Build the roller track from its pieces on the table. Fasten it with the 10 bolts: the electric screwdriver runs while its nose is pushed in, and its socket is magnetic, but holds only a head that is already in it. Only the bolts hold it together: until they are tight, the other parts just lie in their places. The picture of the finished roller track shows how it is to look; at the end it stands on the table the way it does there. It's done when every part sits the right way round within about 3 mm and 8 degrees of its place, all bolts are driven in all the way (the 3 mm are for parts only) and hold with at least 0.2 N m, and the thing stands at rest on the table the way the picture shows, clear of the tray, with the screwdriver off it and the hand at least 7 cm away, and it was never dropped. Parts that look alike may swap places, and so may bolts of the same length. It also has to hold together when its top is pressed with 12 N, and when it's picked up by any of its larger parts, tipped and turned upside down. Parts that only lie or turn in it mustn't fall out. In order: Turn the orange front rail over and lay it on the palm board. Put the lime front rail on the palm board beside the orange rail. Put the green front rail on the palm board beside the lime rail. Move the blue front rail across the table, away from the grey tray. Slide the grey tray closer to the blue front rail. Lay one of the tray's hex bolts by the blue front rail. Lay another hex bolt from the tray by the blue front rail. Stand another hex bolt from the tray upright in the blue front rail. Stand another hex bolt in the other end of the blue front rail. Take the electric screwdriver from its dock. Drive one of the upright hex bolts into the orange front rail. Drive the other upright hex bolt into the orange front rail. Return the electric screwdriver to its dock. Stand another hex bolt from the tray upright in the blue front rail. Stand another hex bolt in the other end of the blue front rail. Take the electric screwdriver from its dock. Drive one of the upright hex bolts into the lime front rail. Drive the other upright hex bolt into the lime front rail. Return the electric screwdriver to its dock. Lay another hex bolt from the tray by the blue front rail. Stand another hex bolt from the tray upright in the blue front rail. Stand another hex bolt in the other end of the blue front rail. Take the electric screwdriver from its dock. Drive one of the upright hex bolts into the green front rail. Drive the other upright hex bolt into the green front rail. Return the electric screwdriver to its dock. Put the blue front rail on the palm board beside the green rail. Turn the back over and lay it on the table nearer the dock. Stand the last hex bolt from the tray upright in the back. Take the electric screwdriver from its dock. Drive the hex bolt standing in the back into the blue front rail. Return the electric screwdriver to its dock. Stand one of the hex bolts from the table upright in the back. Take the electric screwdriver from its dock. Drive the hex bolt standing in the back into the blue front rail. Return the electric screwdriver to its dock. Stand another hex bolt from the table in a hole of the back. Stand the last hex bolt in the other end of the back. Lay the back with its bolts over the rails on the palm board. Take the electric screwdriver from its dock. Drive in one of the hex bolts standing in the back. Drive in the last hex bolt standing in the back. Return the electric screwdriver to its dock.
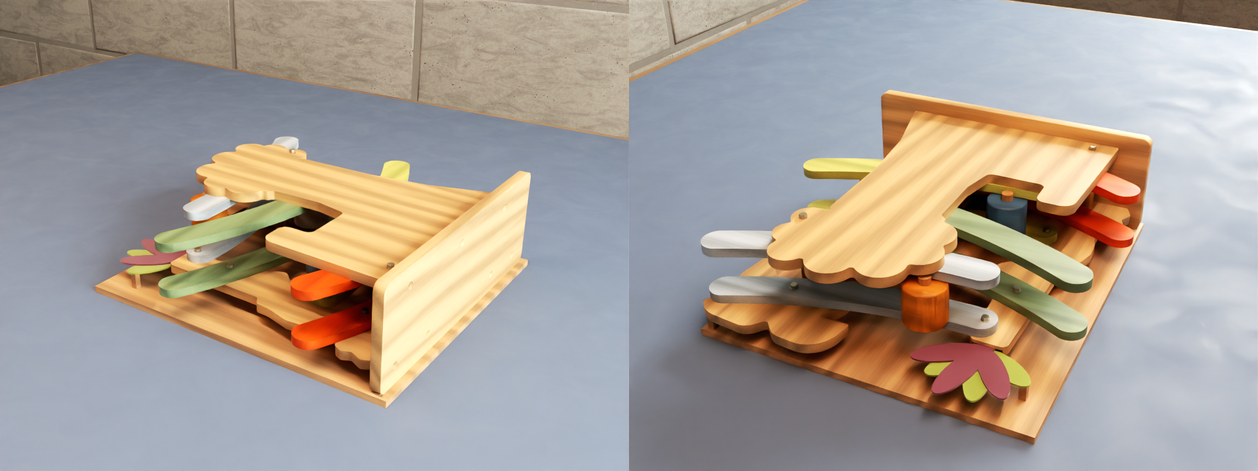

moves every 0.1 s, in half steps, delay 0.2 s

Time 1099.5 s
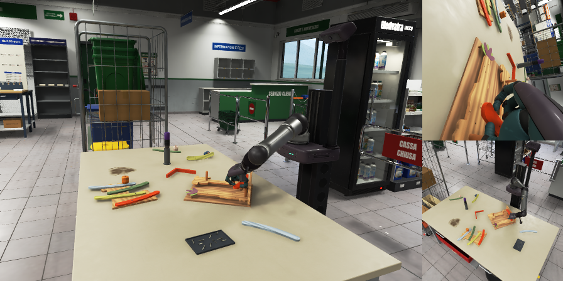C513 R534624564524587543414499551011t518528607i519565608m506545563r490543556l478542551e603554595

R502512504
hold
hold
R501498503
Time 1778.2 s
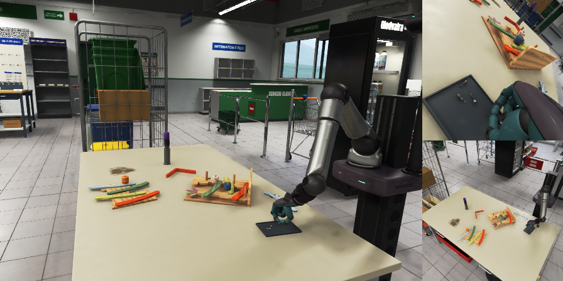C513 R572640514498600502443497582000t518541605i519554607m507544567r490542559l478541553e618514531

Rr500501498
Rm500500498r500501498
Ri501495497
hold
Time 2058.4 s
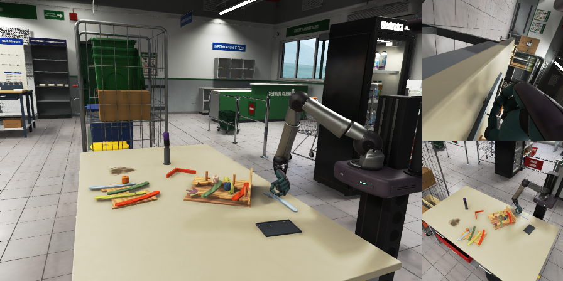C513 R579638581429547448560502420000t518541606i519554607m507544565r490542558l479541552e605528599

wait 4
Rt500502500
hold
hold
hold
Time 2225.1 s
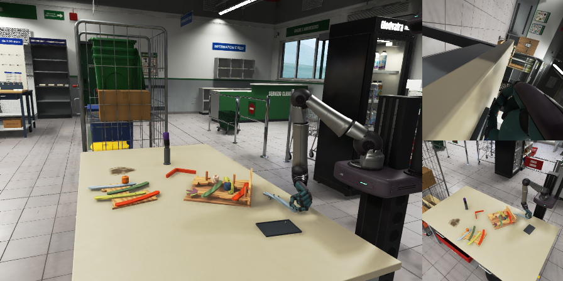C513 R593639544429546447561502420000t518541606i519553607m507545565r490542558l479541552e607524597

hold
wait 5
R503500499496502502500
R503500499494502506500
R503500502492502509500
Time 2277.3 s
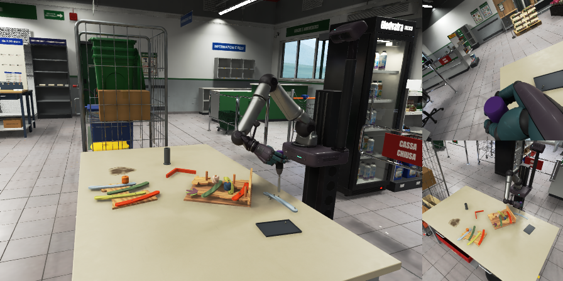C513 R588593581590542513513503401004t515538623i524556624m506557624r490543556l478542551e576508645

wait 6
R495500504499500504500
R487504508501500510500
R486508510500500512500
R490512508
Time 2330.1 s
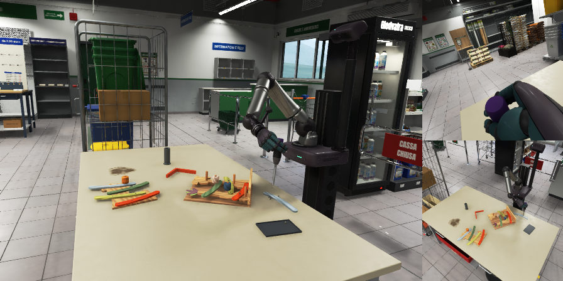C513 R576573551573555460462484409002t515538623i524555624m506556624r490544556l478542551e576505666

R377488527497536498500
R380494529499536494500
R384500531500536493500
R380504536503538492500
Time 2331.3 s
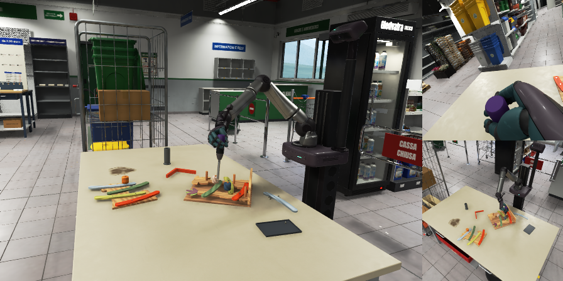C513 R512577567539550423412497453002t515539623i524555624m506556624r490544556l478542551e572510672

R473542511505512496500
R487536506
R495526504
R499516502
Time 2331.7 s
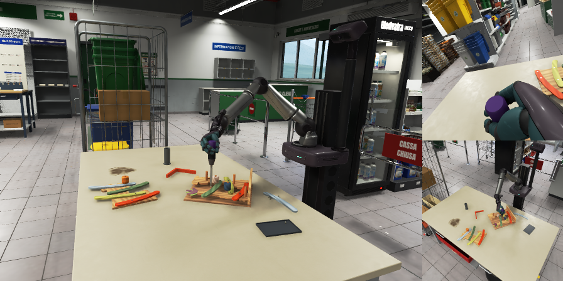C513 R505585569534551421408502461002t515539623i524555624m506556624r490544556l478542551e569513672

hold
R502502501
hold
hold
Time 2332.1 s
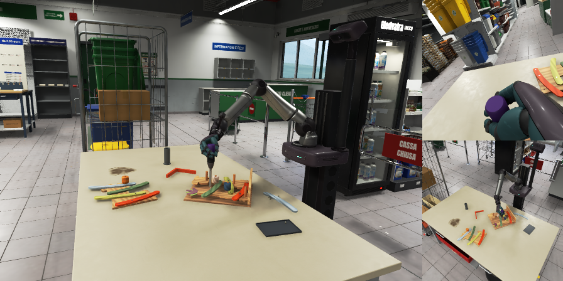C513 R505587569534552421408502462002t515539623i524555624m506556624r490544556l478542551e568515672

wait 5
Rt499507498
hold
hold
hold
hold
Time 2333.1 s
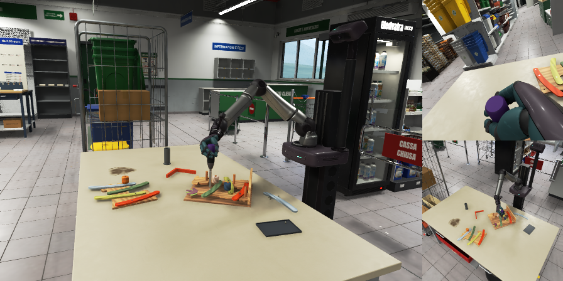C513 R505587569534552421408502462002t515538623i524555624m506556624r490544556l478542551e568515672

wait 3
R503500507
R504504512502502501500
R506508513
R504506508
hold
R502500501500500500500
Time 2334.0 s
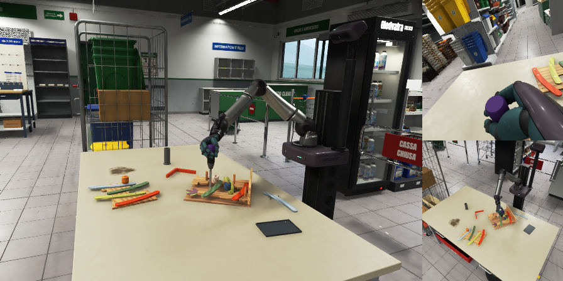C513 R505588571533552421407502462002t515539623i524555624m506556624r490544556l478542551e568515673

hold
hold
hold
hold
hold
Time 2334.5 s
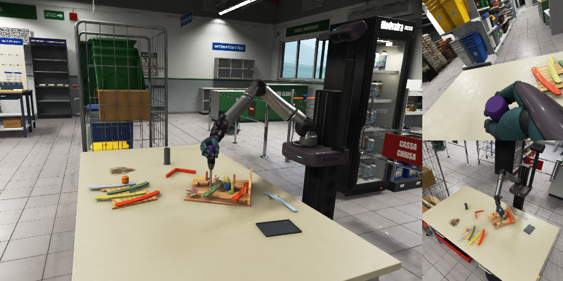C513 R506589571533552421407502462002t515539623i524555624m506556624r490544556l478542551e568516674

hold
R501498503
hold
R501504503
R503508502
R503508502
hold
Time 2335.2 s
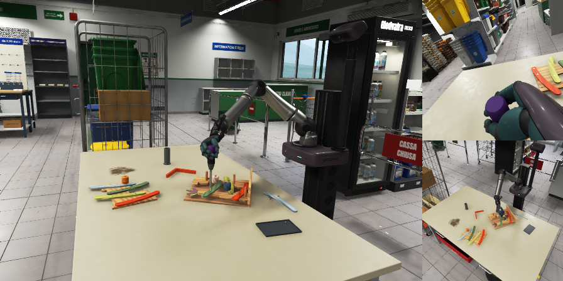C513 R505589571533552421407502462002t515539623i524555624m506556624r490544556l478542551e567516674

Rt500508498
hold
hold
Rt500508497
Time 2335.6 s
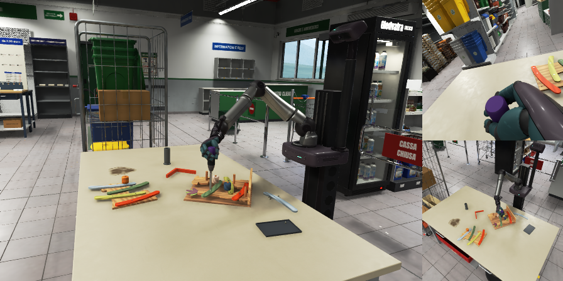C513 R506591571533552421407502462002t515539623i524555624m506556624r490544556l478542551e567517674

R502498501t500511496i499496499m500496498
R502502501t501518492i498493497m500493496
R502504501t501518492i498492497m500492496
R502508501t501518493i498491497m499492496
R502508501m499492496
R502510501
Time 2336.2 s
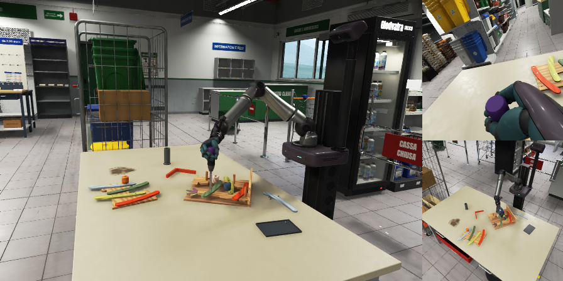C513 R505591571533552421407502462000t516541622i523554624m506555624r490544556l478542551e566517675

R502510501
R503512502m500493497
R502508501
hold
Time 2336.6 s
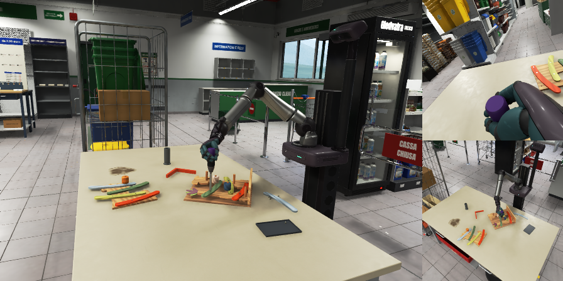C513 R505593571533552421407502462000t516540622i523554624m506555624r490544556l478541551e566518675

hold
R504506501
hold
Rm499493496
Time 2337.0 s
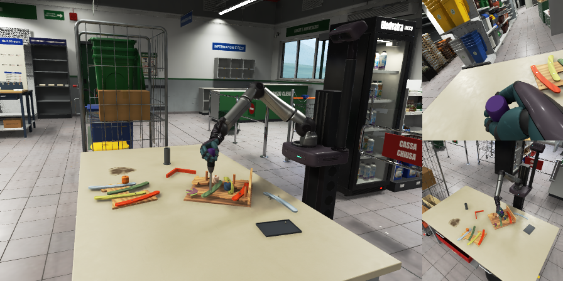C513 R505593571533553421407502462000t516540622i523554624m507554624r490544556l478541551e566518675

hold
hold
R502506501t500518493
hold
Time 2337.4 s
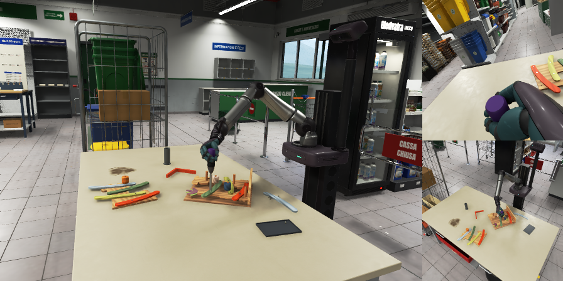C513 R505593571533553422407501462000t516540622i523554624m506554624r490544556l478541551e566518675

R502508501
R504506501
R504506501
hold
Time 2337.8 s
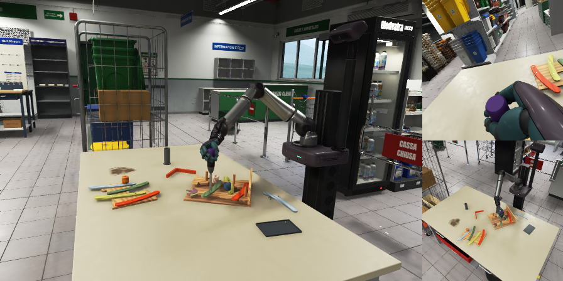C513 R505593571533553422407501462000t516540622i523554624m506554624r490544556l478541551e565519675

hold
R502506501
Rt499517493
hold
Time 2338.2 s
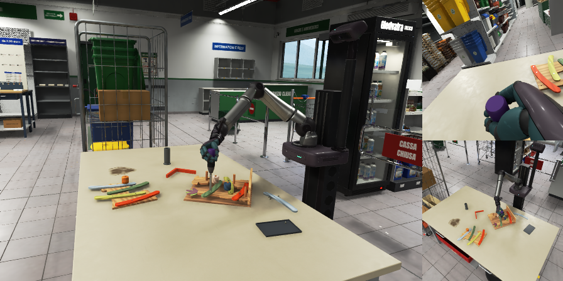C513 R505593571533553422407501462000t516540622i523554624m506554624r490544556l478541551e565519675

R504506501
hold
hold
R502506501
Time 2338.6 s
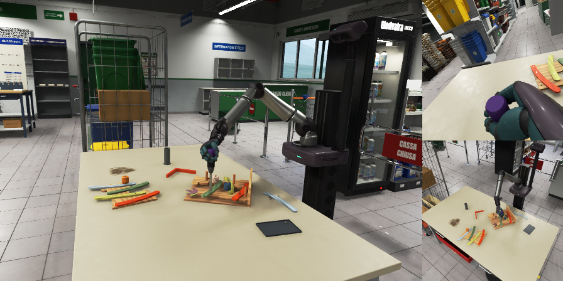C513 R505593571533553422407501462000t516540622i523554624m506554624r490544556l478541551e565519675

hold
hold
R503506502
hold
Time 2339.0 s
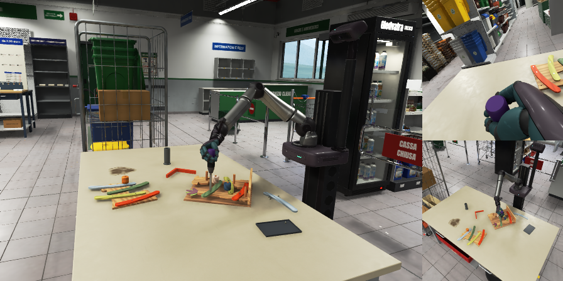C513 R505593571533553422407501462000t516541622i523554624m506554624r490544556l478541551e565519675

R504506501
hold
R503508499
hold
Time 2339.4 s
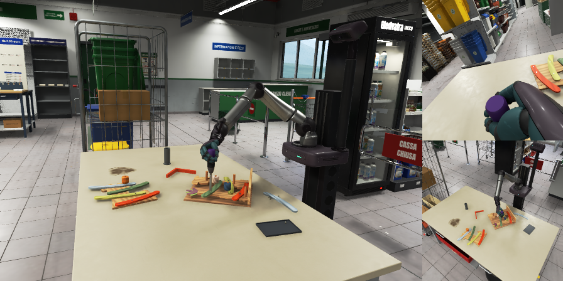C513 R505594571533553422407501462000t516540622i523554624m506554624r490544556l478541551e565519675

R502506501
hold
R503506502
hold
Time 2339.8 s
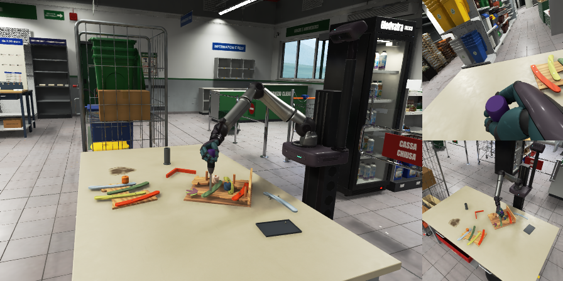C513 R505594571533553422407501462000t516541622i523554624m506554624r490544556l478541551e565519675

hold
hold
hold
R503508499
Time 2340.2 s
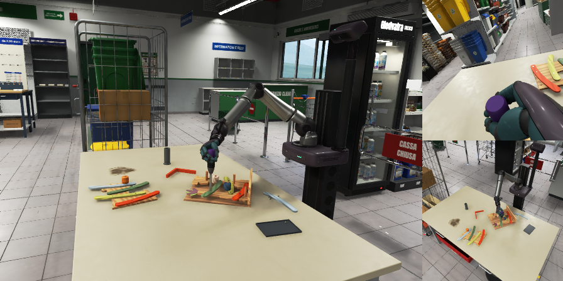C513 R505594571533553422407501462000t516541622i523554624m506554624r490544556l478541551e565519675

hold
hold
hold
R503506502
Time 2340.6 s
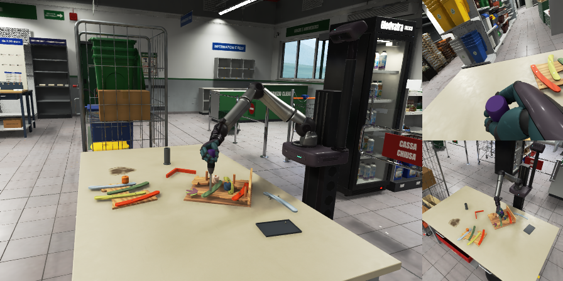C513 R505594571533553422407501462000t516540622i523554624m506554624r490544556l478541551e565519675

Rt498517493
hold
hold
hold
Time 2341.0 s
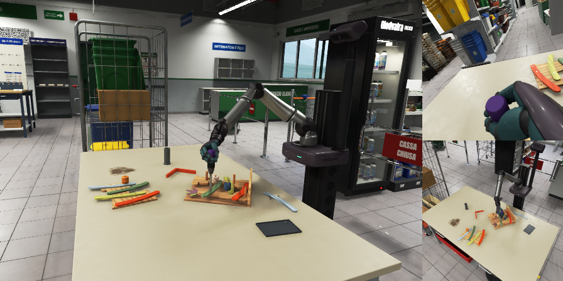C513 R505594571533553422407501462000t515540622i523554624m506554624r490544556l478541551e565519675

R502508501
hold
hold
hold
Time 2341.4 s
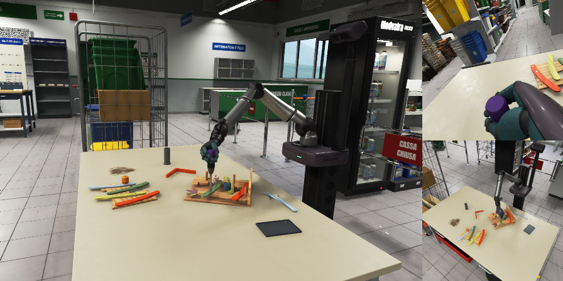C513 R505594571533553422407501462000t515540622i523554624m506554624r490544556l478541551e565520675

hold
Rt500517493i498493497m499494497
hold
hold
